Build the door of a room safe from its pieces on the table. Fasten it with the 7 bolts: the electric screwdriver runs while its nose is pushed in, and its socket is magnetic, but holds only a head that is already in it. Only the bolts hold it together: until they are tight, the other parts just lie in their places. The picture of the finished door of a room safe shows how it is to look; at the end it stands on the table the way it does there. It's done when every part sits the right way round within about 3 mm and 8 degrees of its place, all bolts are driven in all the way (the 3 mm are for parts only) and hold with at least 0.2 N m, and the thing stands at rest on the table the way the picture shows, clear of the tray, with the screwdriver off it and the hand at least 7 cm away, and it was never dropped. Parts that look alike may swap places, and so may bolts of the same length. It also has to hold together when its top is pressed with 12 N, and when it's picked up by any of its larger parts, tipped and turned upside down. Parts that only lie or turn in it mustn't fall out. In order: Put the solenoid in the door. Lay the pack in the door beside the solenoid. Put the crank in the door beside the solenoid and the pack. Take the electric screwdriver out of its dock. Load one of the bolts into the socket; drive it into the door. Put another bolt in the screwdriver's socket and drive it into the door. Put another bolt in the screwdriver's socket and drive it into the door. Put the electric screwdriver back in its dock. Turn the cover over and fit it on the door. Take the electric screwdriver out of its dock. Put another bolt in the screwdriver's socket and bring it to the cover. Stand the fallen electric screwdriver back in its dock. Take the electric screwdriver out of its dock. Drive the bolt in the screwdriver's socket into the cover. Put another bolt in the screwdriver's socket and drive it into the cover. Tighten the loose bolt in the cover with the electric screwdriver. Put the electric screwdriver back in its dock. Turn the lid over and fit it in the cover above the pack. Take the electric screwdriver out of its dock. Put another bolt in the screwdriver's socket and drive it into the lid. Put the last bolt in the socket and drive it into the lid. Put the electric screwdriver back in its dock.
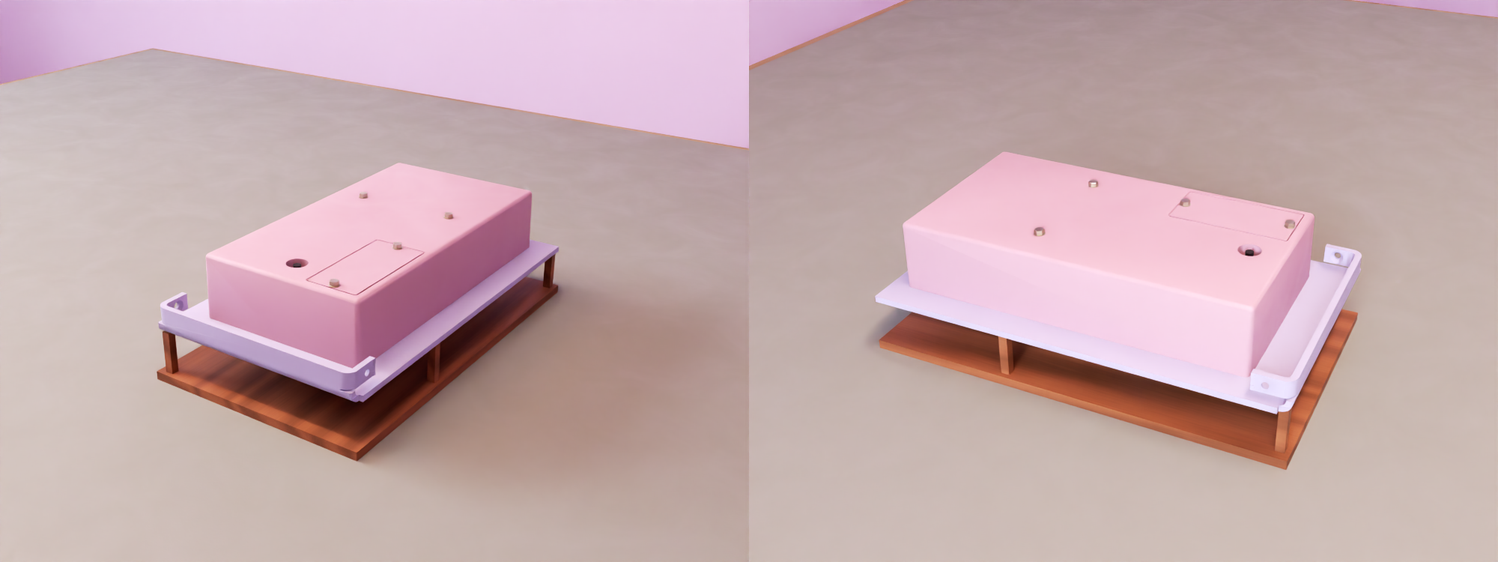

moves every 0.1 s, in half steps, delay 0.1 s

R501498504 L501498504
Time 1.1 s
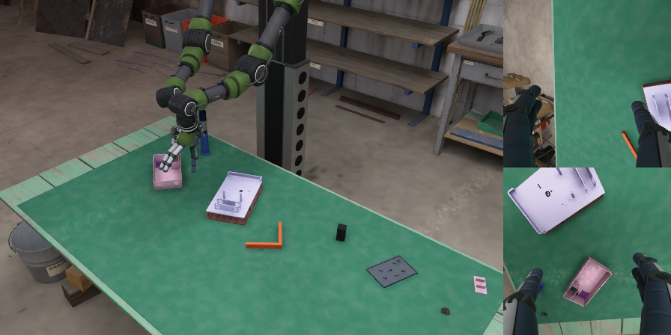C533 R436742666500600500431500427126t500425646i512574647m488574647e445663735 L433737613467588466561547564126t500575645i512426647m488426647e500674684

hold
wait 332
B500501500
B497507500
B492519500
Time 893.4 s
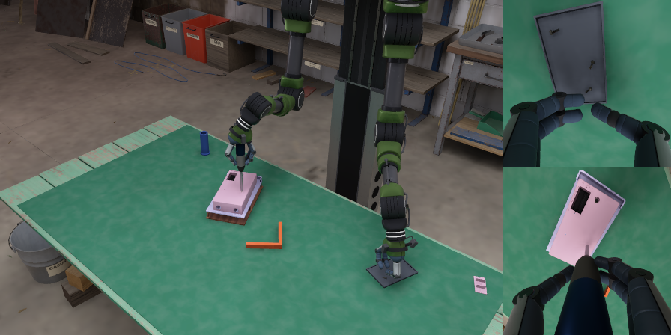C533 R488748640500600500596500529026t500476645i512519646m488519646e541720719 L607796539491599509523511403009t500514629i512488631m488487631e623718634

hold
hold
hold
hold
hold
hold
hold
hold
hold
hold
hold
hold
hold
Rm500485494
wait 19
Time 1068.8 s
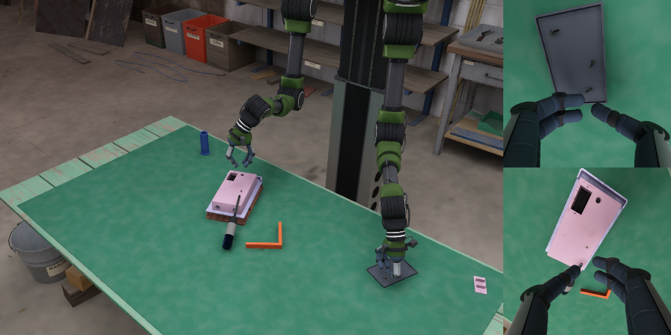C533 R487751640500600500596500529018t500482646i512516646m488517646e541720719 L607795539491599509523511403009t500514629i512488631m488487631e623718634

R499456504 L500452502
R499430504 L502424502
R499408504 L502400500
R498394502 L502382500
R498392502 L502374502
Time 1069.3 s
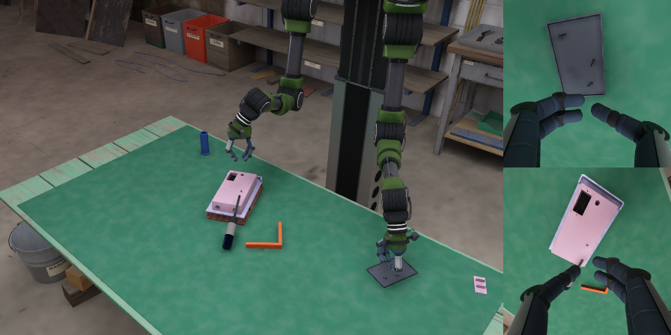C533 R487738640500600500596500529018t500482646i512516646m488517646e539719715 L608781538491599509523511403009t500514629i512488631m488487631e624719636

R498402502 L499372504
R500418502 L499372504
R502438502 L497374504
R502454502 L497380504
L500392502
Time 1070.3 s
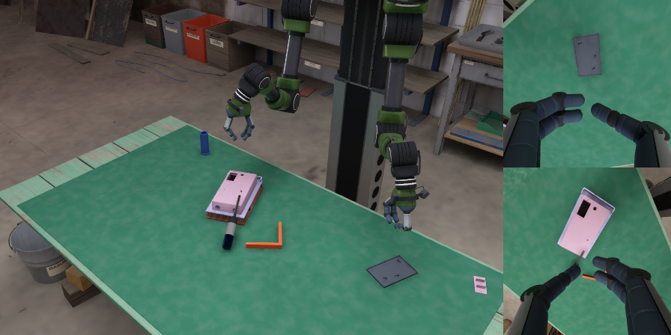C533 R487721640500600500596500529018t500482646i512516646m488517646e535717707 L607744538491599509523511403009t500514629i512488631m488487631e623717630

hold
hold
hold
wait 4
B500497500
B500487500
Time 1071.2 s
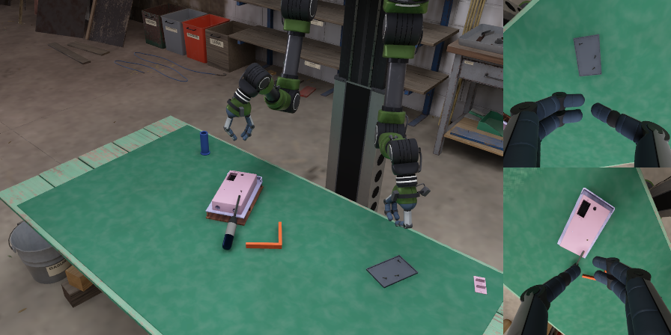C533 R487721640500600500596500529018t500482646i512516646m488517646e535717707 L607743538491599509523511403009t500514629i512488631m488487631e623717630

B500475500
B500471501
B500479500
L497496506
hold
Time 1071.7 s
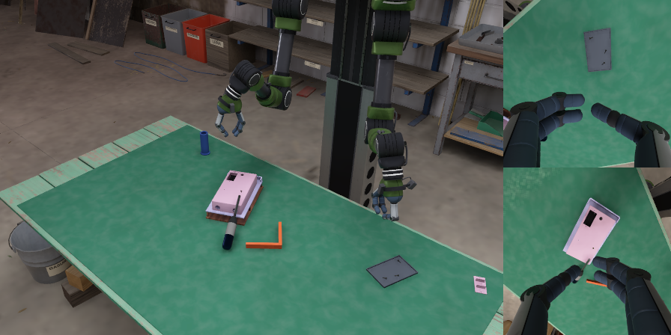C533 R477721649501600499596500529018t500482646i512516646m488517646e527717715 L598742547492599509523510403009t500514629i512488631m488487631e615717637

hold
hold
R499498504
hold
hold
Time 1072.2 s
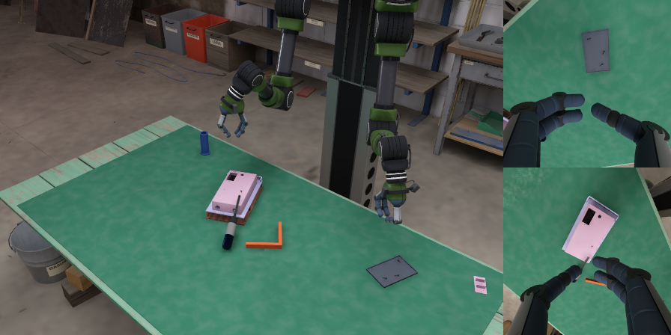C533 R480721647500600500596500529018t500482646i512516646m488517646e528717714 L601743545491599509523511403009t500514629i512488631m488487631e616717637

hold
hold
hold
hold
hold
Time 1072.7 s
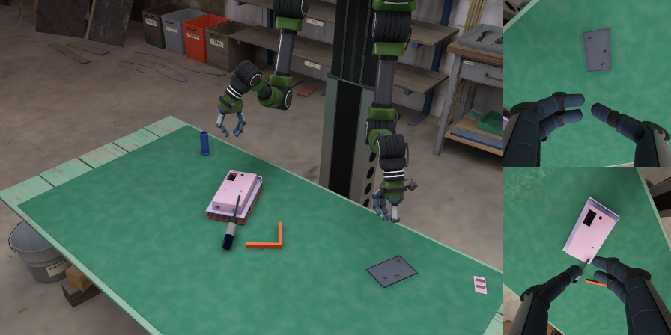C533 R480721647500600500596500529018t500482646i512516646m488517646e527717714 L600743545491599509523511403009t500514629i512488631m488487631e616717637

hold
hold
hold
hold
hold
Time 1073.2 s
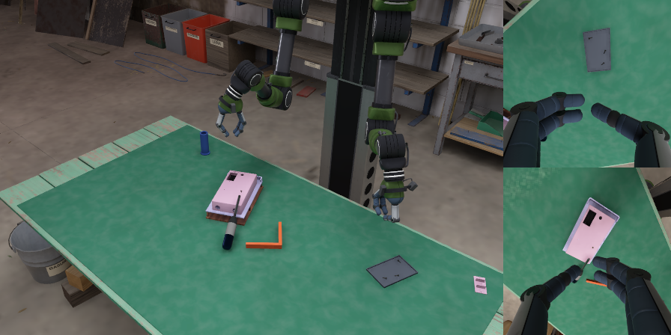C533 R479721647500600500596500529018t500482646i512516646m488517646e527717714 L600743545491599509523511403009t500514629i512488631m488487631e616717637

R502504502 L502502502
R500512502e498512498 L500512502e500512498
R499526504e498526498 L499524504e498526498
R499540504e498542498 L499540504e498544498
R500552502e498556498 L500552502e498556498
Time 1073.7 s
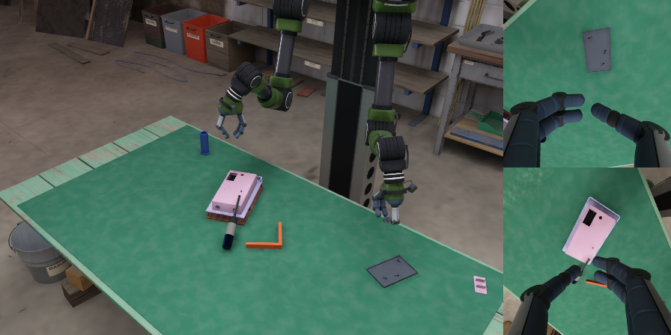C533 R479724647500600500596500529018t500482646i512516646m488517646e527720714 L600747545491599509523511403009t500514629i512488631m488487631e616720637

R500564502e498568498 L500564502e498568498
R502576502e498578498 L502574502e498578498
R501586504e498588498 L502584502e498590498
R501592504e497600495 L501592504e499600496
R500596502e495610491 L499596504e499612494
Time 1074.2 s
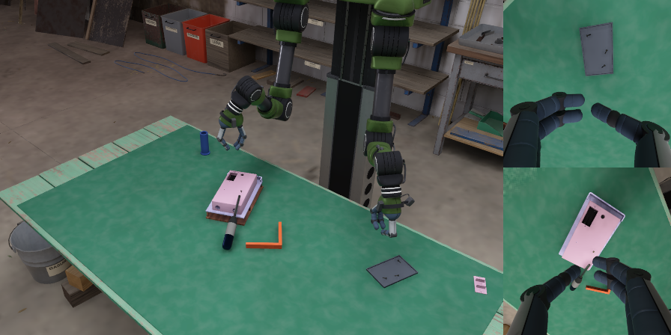C533 R479741647500600500596500529018t500482646i512516646m488517646e528732716 L600764545491599510523511403009t500514629i512488631m488487631e616733638

R500598502e492620486 L499598504e497622491
R500598502e491628482 L500596502e498632487
R501596504e490636478 L500594502e497638485
R501590504e486640473 L500588502e497644481
R501582504e485640469 L502580502e496646479
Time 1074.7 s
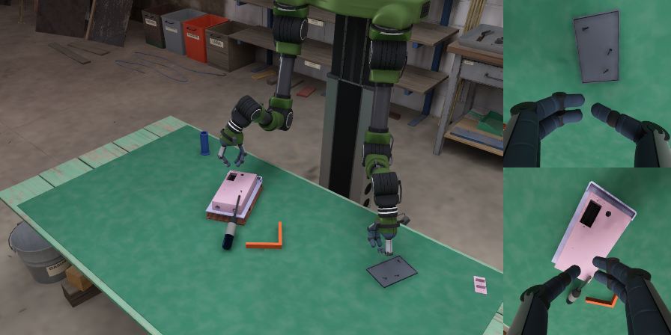C533 R479758647500600501596499529018t500482646i512516646m488517646e529746718 L600781545491599510523511403009t500514629i512488631m488487631e616746640

R501572504e482638464 L502570502e496644477
R501560504e480632462 L502558502e496638475
R501548504e480622462 L500546502e494626475
R501532504e480606462 L500530502e494610475
Re482586464 Le494592475
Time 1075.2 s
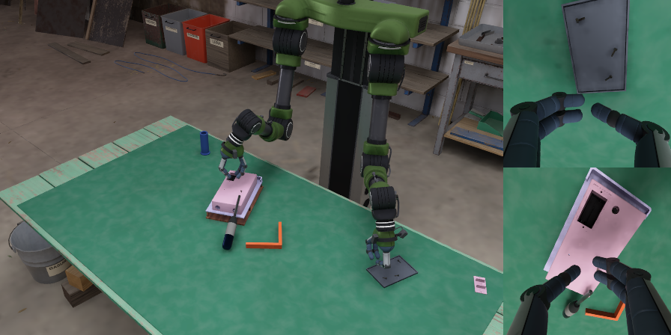C533 R479770647500600501596500529018t500482646i512516646m488517646e529758718 L600792545491599509523511403009t500514629i512488631m488487631e616758639

Re484568467 Le496572477
Re486550473 Le497554481
hold
hold
hold
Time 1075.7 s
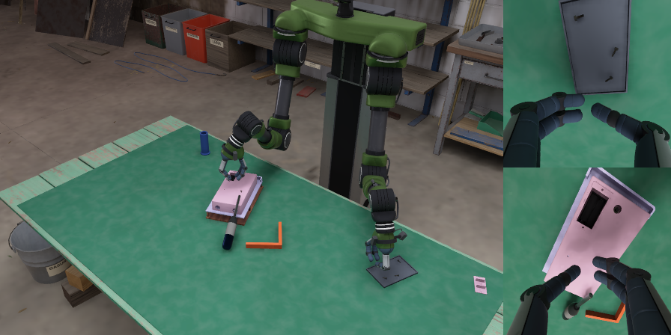C533 R479771647500600500596500529018t500482646i512516646m488517646e527767714 L600793545491599509523511403009t500514629i512488631m488487631e616767637

hold
hold
hold
hold
R500500502
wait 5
L495498505499496504500
L482498507501488514500
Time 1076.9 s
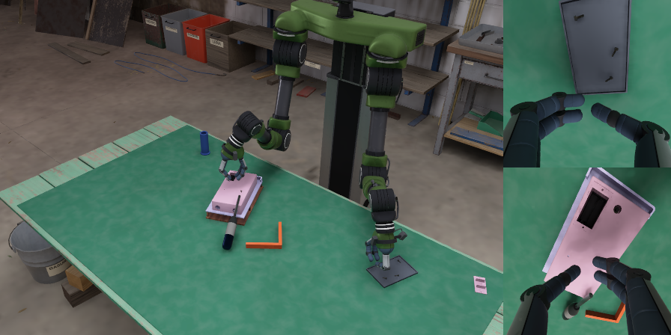C533 R479771647500600500596500529018t500482646i512516646m488517646e527767714 L600793545491599509523511403009t500514629i512488631m488487631e616767637

L467496512503474529500
L452492518504462543500
L441490524507452552500
L434492527510446557500
L430492528512444559500
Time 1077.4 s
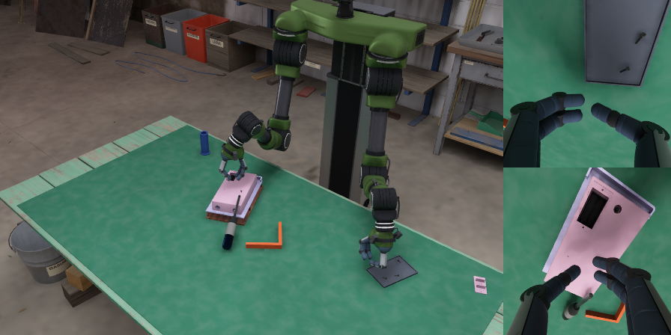C533 R479771647500600500596500529018t500482646i512516646m488517646e527767714 L592792548467594507539521410009t500514629i512488631m488487631e617768640

L428492530516442560500
L428494530518440558500
L428494530522440557500
L428494530525440553500
L425494531527440552500
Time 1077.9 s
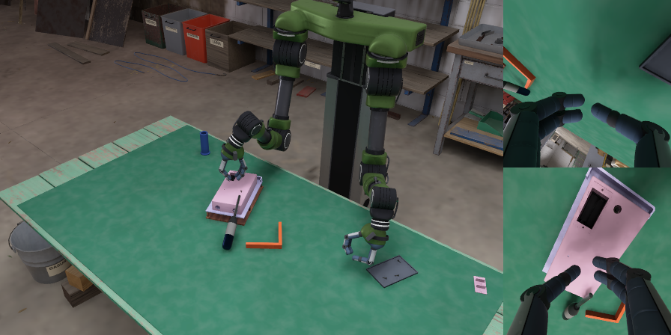C533 R479771647500600500596500529018t500482646i512516646m488517646e527767714 L575791553430572495558552437009t500514629i512488631m488487631e618770648

L423492531530438550500
L423494531532438548500
L422494529534438547500
L422494529537438545500
L421494531539436543500
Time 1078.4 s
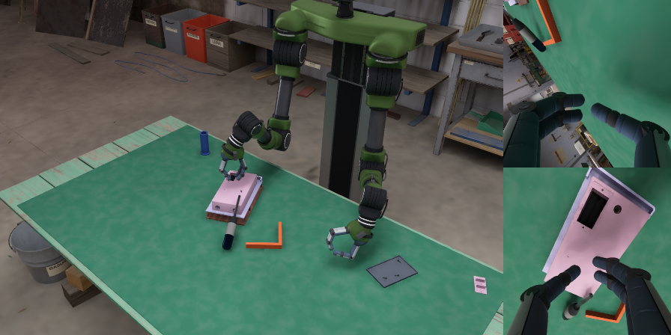C533 R479771647500600500596500529018t500482646i512516646m488517646e527767714 L561789558418552477557578472009t500514629i512488631m488487631e618771657

L423492531542436540500
L423492531542438538500
L426490529545438534500
L426492527545440532500
L426492527548440529500
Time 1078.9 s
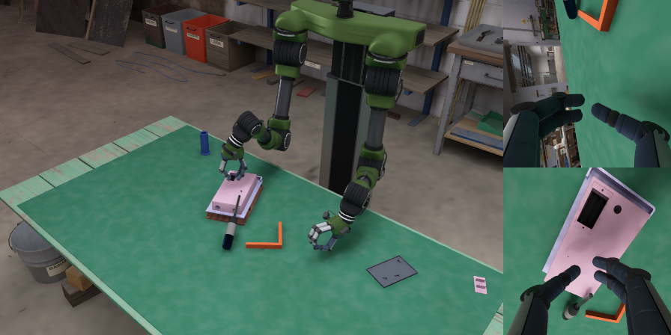C533 R479771647500600500596500529018t500482646i512516646m488517646e527767714 L546788563421540454536592517009t500514629i512488631m488487631e619771661

L426492527548440527500
L426490527550440525500
L426490527551440521500
L424488525553440520500
L424486527554440518500
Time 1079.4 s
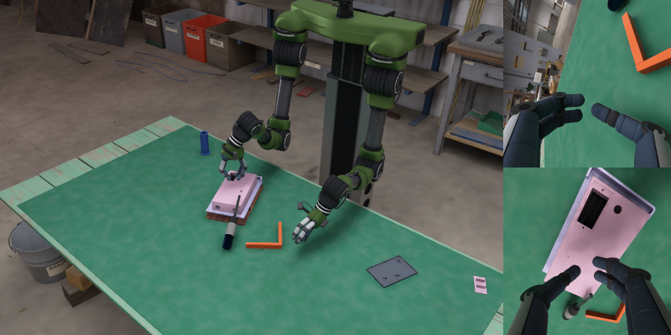C533 R479771647500600500596500529018t500482646i512516646m488517646e527767714 L530786568438547437503581559009t500514629i512488631m488487631e615771658

L424486527556440514500
L424488527559440512500
L424490527559442509500
L424488525560442507500
L423486523560442505500
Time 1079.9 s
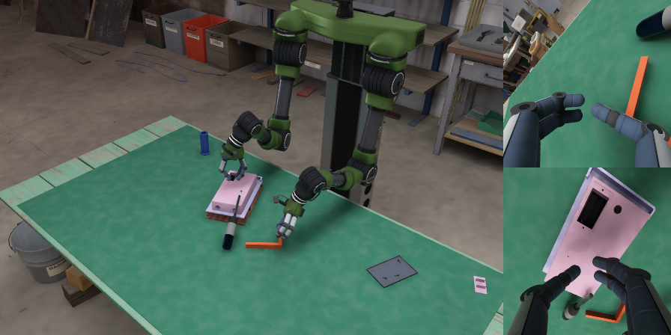C533 R479771647500600500596500529018t500482646i512516646m488517646e527767714 L515785573459568438468553579009t500514629i512488631m488487631e603768648

L423484523563442501500
L423486523563442499500
L423488523564442495500
L423488521562442493500
L423488521563444491500
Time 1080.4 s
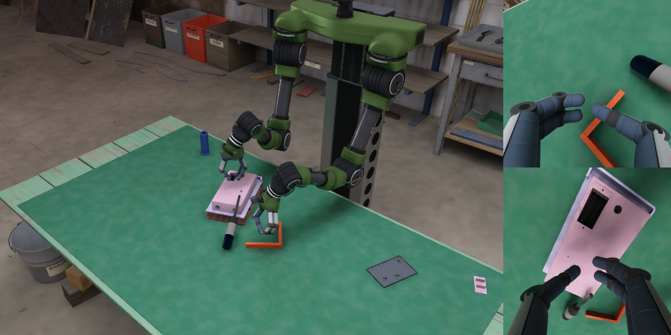C533 R479771647500600500596500529018t500482646i512516646m488517646e527767714 L502783576479588457440523577009t500514629i512488631m488487631e585760636

L425488519563444489500
L425488519563446487500
L425486519564446483500
L425486519562448481500
L428486518561450478500
